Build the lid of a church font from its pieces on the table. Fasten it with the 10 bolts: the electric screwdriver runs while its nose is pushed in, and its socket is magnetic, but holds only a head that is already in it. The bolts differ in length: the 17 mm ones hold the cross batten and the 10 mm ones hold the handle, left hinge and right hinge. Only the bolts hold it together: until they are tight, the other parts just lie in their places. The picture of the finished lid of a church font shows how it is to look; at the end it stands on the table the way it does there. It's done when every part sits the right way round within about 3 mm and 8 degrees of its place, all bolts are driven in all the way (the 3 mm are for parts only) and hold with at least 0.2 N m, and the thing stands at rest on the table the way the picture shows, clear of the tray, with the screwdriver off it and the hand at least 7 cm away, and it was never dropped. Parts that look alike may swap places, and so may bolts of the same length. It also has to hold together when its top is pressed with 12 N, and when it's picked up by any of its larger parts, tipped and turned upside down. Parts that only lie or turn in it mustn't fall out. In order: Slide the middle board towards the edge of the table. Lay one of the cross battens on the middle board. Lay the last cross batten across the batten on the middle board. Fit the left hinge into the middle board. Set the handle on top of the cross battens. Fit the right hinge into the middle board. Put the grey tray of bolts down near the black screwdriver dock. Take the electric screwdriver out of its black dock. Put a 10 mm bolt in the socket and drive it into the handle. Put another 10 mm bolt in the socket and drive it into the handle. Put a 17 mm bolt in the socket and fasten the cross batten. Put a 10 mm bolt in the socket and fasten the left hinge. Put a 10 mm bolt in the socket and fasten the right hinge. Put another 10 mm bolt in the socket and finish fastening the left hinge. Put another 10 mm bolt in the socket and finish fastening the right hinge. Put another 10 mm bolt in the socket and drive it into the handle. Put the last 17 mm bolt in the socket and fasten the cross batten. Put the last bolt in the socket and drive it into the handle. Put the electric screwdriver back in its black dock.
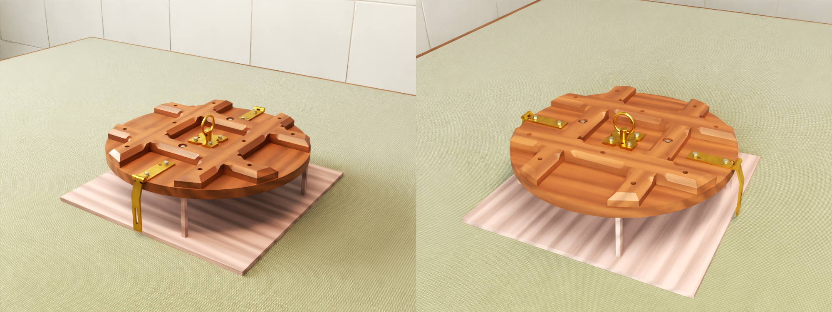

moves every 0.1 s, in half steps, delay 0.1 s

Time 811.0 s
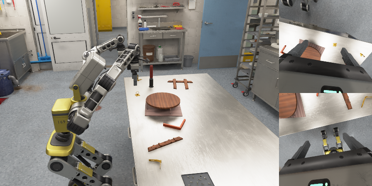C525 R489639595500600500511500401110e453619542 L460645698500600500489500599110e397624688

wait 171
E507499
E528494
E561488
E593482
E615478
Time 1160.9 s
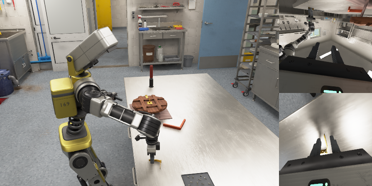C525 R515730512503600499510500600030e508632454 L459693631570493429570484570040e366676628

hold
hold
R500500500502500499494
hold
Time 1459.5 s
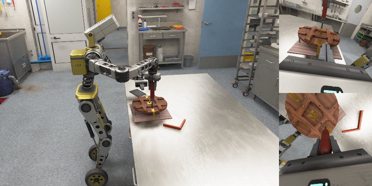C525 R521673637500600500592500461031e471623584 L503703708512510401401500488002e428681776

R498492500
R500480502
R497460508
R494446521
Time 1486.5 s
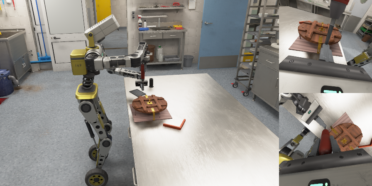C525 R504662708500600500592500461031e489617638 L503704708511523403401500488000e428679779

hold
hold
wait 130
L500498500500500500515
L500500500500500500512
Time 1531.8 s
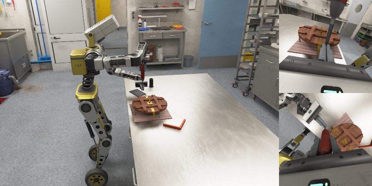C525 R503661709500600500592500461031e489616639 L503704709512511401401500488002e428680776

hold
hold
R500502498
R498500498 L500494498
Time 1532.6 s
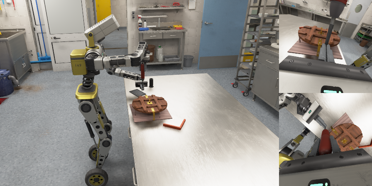C525 R504661709500600500592500461031e489616639 L503704708512511401401500488002e428680776

hold
hold
hold
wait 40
L500498500498500500515
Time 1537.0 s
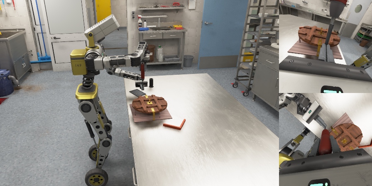C525 R503661709500600500592500461031e489616639 L503704709512510401401500488002e428680776

L500498500500500500512
hold
hold
hold
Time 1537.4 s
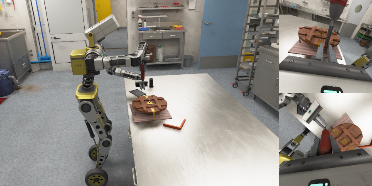C525 R503661709500600500592500461031e489616639 L504703708512510401401500488014e428680776

L498502510
L496500522
R501494496 L494500535504496511500
R502486488 L490504545509492528500
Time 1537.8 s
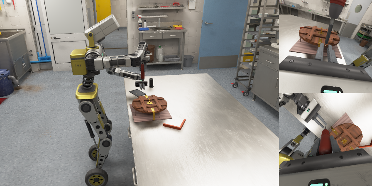C525 R504661709500600500592500461031e489616639 L503703712512511401401499488014e428680777

R508482467 L487510540518486548500
R515484440 L487518528525482565500
R521488416 L486522520527478576500
R523494407 L487522518527474578500
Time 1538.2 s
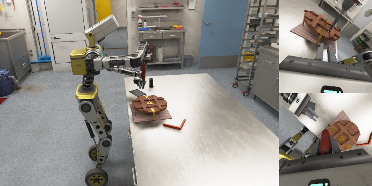C525 R506658700500600500592500461031e490615632 L500706719515530406410464474014e424675787

R521496402e487498412 L486522520527468576500
R520494400 L488524520530460574500e507466532
R522494398e476498417 L488524520530454570500
R524498401 L484526520531452568500e514476525
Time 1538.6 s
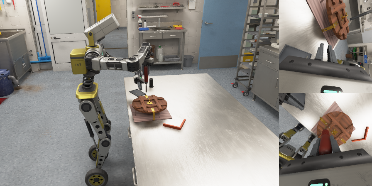C525 R510658678500600501592500461031e487616614 L497712723513557419451432445014e425666795

R523494403e470496428 L488518522529448564500
R519504402 L484524520530442560500e518486513
R522498400e463496435 L488518520531438554500
R522500400 L484524522532434550500e518500501
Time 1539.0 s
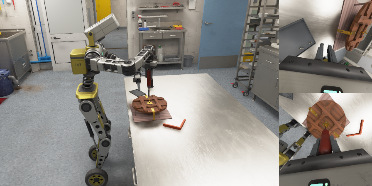C525 R516658654500600500592501461031e479618594 L494717728510581442518441421014e429660799

R525494403e463494447 L486518522533430544500
R523506405 L480524521533428542503e520512491
R523512415e468500462 L488514522535426535500
R516534432 L486520522536424529495e519520483
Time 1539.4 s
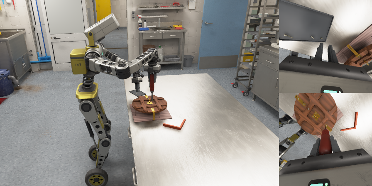C525 R521660634500600501592501461031e471619584 L491721733506595469571474435017e433660797

R512534455e481506480 L488514522535422522500
R504536478 L484518522533424520500e521526475
R503518494e497500495 L491508519528438513500
R498514498 L490510512521458510500
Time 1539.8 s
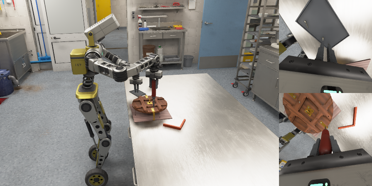C525 R523667628500600500592500461031e469621581 L488725737502600495597497477012e437664792

R500500500 L497502508511478506500
R498504500 L495502503504492503500
R500504500
R498502500
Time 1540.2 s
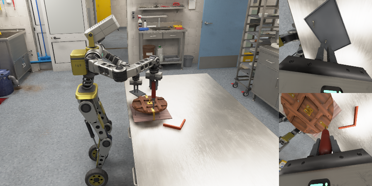C525 R523668628500600500592500461031e468621581 L488725739500600500599500487012e438665790

R498502500
R498500500
hold
hold
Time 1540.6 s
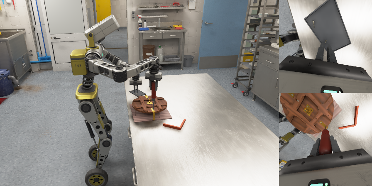C525 R522669627500600500592500461031e468621580 L488725738500600500599500487012e437665790

hold
hold
hold
hold
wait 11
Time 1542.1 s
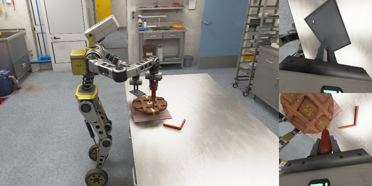C525 R522669627500600500592500461031e468621580 L488725738500600500599500487012e437665790

hold
hold
hold
hold
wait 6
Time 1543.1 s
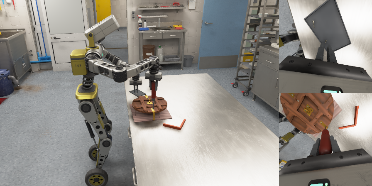C525 R522669627500600500592500461031e468621580 L488725738500600500599500487012e437665790

hold
hold
hold
hold
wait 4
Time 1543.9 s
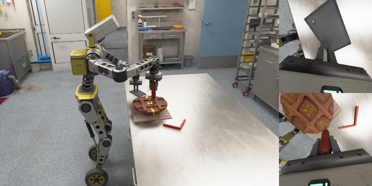C525 R522669627500600500592500461031e468621580 L488725738500600500599500487012e437665790

hold
hold
hold
hold
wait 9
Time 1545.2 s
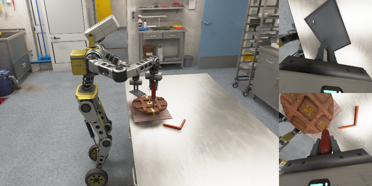C525 R522669627500600500592500461031e468621580 L488725738500600500599500487012e437665790

hold
hold
hold
hold
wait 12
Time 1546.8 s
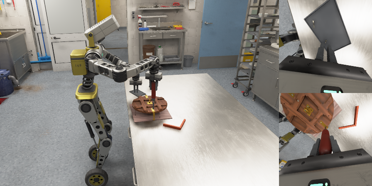C525 R522669627500600500592500461031e468621580 L488725738500600500599500487012e437665790

hold
hold
hold
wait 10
R500500500 L500502502
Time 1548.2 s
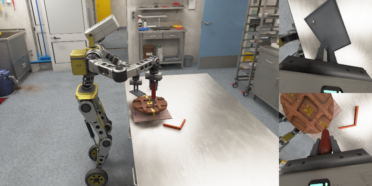C525 R522669627500600500592500461031e468621580 L488725738500600500599500487012e437665790

R500502500 L501506506
R500504500 L502512511
R500504500 L501516516500498500500
R500504500 L501518516
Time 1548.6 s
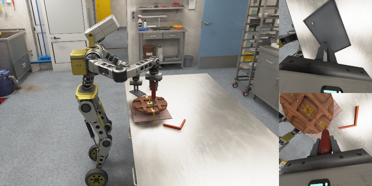C525 R523669627500600500592500461031e468621580 L488726740500600500599500487012e437665791

R500504500 L500516510
R500506500 L499514504
R500504500 L500510502
R500502500 L500506500
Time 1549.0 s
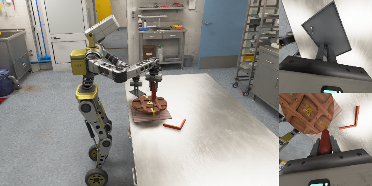C525 R523671627500600500592500461031e468622580 L488730742500600500599500487012e436665791

hold
hold
L500500500500500500488
hold
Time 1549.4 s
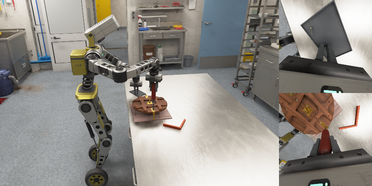C525 R523671627500600500592500461031e468622580 L488730742500600500599500487012e436665791

hold
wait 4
L502500500
L504500503
L507500505
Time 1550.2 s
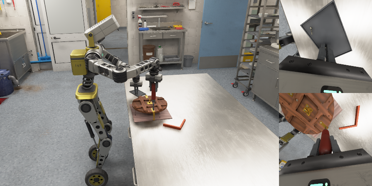C525 R523671627500600500592500461031e468622580 L488730742500600500599500487006e436665791

L509500508
L509500506
L508500503500500500514
L506500503500500500505
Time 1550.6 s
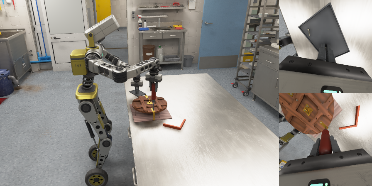C525 R523671627500600500592500461031e468622580 L490730743500600500599500487011e436665791

L502500502
hold
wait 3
L500498500
L500496500
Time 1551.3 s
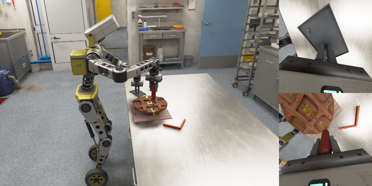C525 R523671627500600500592500461031e468622580 L490730744500600500599500487011e436665791

L500490498
L501484494500500500503
L500482488
L499484484500500500497
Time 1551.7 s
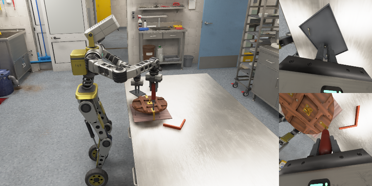C525 R523671627500600500592500461031e468622580 L490727742500600500599500487014e437664791

L496488487
L497492491
L499498494
hold
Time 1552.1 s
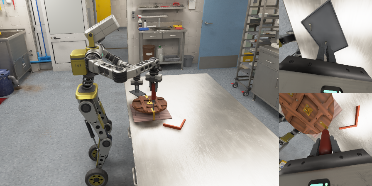C525 R523671627500600500592500461031e468622580 L490725740500600500599500487009e438664790

hold
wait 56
R500500500 L500502500
R500504500 L500508500
R500506500 L498514500
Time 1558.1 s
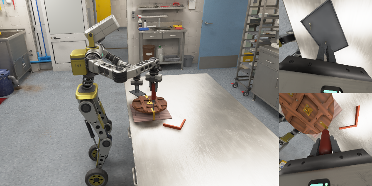C525 R523671627500600500592500461031e468622580 L490726740500600500599500487009e438665790

R500512500 L498516498500502500500
R500514500 L501516496
L500514498
L500510500
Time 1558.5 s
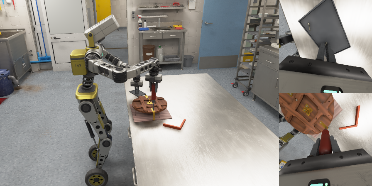C525 R522672628500600500592500461031e468622580 L490729740500600500599500487009e438666789

R500510500 L500506500
L500504500
R500510500
L502502500500500500491
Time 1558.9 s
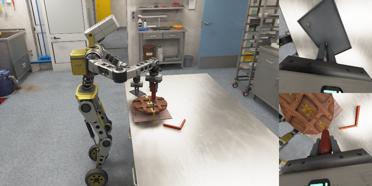C525 R522672628500600500592500461031e468622580 L489730740500600500599500487009e437666789

hold
hold
hold
R500510500 L500500498
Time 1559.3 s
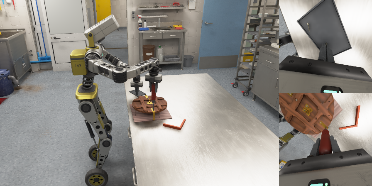C525 R522672628500600500592500461031e468622580 L490730740500600500599500487002e438666789

L500494498
L500482498500502500500
R500510500 L502464500498506500500
L505456495492516497500
